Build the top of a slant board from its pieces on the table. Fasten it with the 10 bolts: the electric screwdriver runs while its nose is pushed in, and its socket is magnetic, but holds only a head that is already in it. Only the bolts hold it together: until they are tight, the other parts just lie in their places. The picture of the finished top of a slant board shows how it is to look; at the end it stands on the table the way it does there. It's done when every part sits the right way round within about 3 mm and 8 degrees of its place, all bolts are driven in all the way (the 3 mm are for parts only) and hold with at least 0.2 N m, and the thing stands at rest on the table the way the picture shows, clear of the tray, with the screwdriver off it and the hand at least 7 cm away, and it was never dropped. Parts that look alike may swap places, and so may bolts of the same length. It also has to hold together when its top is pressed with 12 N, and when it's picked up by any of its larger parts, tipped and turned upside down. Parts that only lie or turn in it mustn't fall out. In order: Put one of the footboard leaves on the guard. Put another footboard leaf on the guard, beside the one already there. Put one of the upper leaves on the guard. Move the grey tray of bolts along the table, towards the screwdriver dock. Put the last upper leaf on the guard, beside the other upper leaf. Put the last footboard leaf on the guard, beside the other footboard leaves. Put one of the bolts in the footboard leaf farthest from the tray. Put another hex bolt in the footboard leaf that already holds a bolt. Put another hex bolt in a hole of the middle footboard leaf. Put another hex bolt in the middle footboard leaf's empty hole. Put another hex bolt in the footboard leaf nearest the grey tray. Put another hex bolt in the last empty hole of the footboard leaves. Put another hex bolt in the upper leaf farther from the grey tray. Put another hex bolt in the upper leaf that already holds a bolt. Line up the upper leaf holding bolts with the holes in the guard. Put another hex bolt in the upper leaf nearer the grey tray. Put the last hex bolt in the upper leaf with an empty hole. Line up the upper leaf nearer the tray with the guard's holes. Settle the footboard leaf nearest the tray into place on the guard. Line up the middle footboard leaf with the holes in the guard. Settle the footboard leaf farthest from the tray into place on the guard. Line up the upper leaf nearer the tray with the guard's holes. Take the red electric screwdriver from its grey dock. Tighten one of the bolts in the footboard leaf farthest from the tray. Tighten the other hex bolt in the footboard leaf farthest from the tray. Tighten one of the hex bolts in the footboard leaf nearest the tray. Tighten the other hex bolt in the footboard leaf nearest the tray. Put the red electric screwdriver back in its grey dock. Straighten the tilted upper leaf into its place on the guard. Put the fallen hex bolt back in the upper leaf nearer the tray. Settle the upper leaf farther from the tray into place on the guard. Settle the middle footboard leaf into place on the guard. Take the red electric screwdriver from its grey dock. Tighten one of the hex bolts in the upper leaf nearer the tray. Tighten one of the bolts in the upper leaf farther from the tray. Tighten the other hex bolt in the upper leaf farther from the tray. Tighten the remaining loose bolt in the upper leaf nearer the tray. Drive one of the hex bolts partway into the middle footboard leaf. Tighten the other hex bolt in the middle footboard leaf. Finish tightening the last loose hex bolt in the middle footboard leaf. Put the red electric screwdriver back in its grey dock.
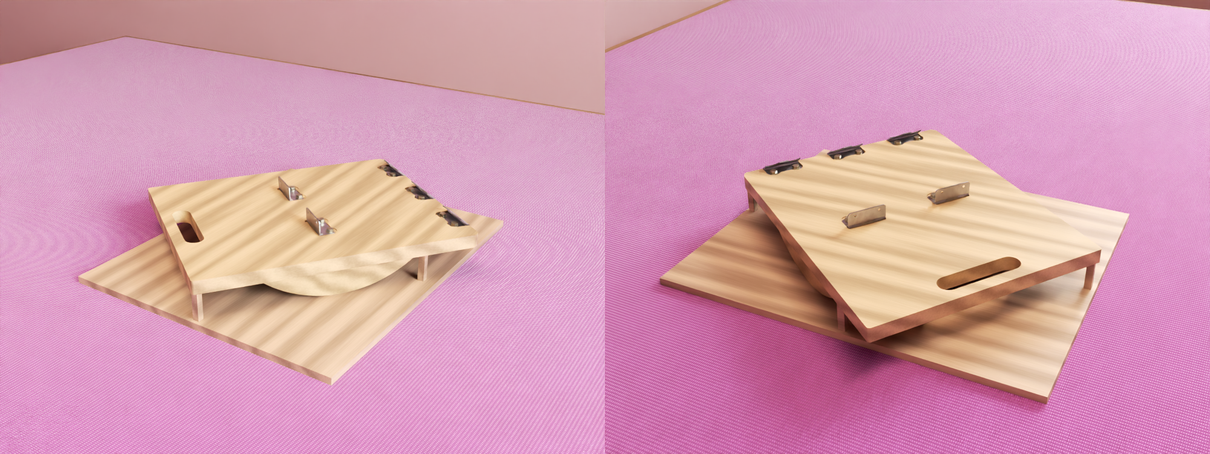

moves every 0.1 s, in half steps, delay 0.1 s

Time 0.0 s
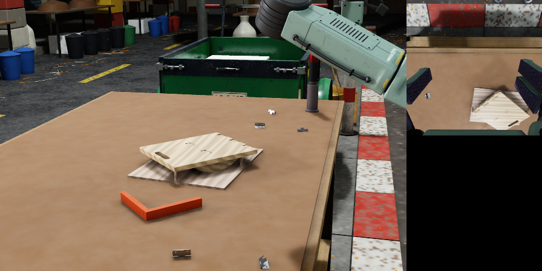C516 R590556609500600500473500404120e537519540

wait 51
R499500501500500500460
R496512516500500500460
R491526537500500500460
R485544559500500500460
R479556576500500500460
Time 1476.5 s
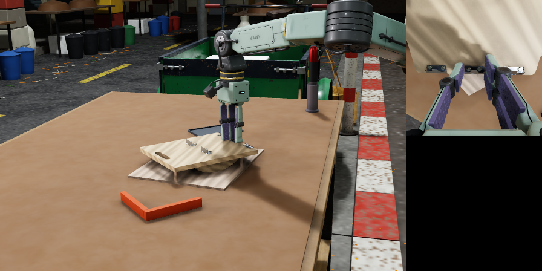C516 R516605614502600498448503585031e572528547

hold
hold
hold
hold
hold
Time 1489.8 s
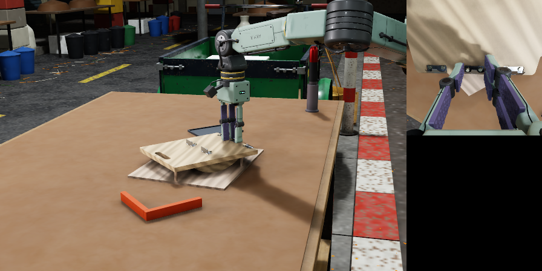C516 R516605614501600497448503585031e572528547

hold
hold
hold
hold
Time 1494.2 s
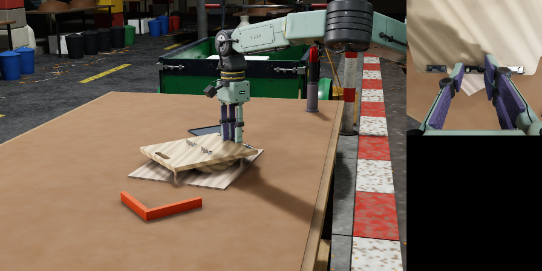C516 R516605614501600497448503585031e572528547

R500496500
R500494500
R500492500
hold
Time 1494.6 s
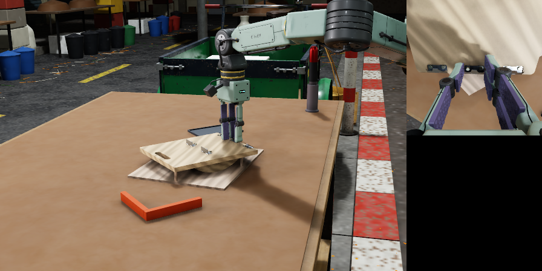C516 R516604613501600497448503585031e573527547

hold
hold
hold
hold
hold
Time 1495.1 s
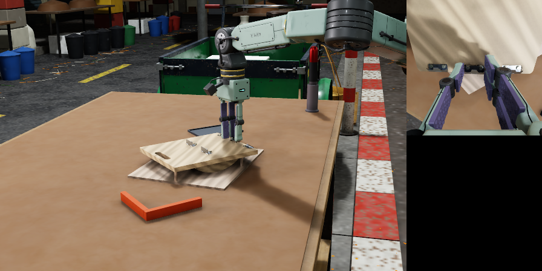C516 R516604614501600497448503585031e573527547

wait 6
R500506500
R500510500
hold
hold
hold
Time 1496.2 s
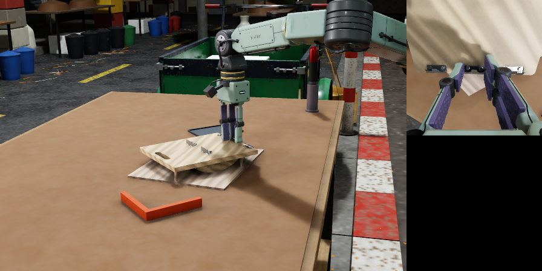C516 R516605614501600497448504585031e572528547

hold
hold
hold
hold
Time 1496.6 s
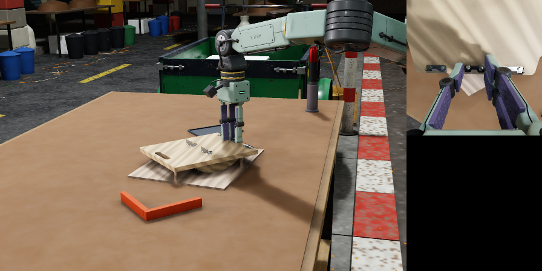C516 R516605614501600497448503585031e572528547

hold
hold
hold
hold
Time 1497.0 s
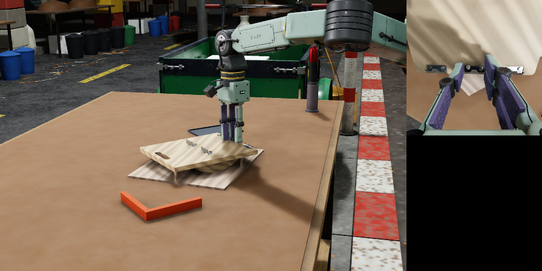C516 R516605614501600497448503585031e572528547

hold
hold
hold
hold
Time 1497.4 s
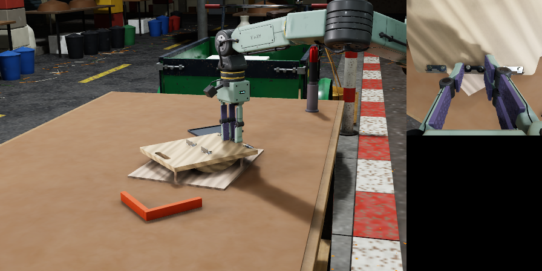C516 R516605614501600497448503585031e572528547

hold
hold
hold
hold
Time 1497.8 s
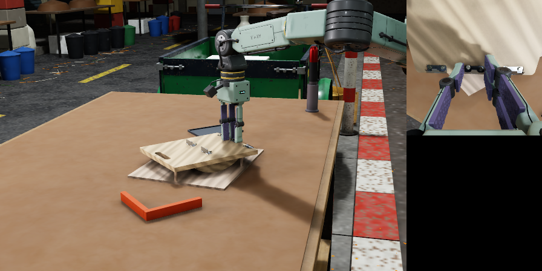C516 R516605614501600497448503585031e572528547

hold
hold
hold
hold
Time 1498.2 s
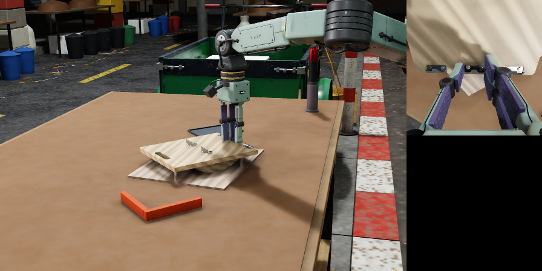C516 R516605614501600497448503585031e572528547

hold
hold
hold
hold
hold
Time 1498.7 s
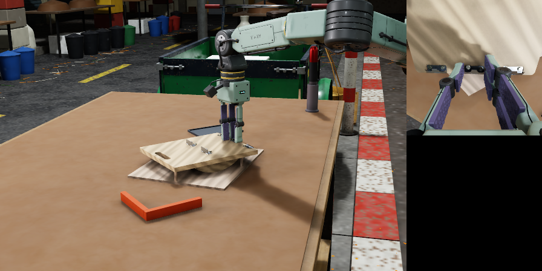C516 R516605614501600497448503585031e572528547

hold
hold
hold
hold
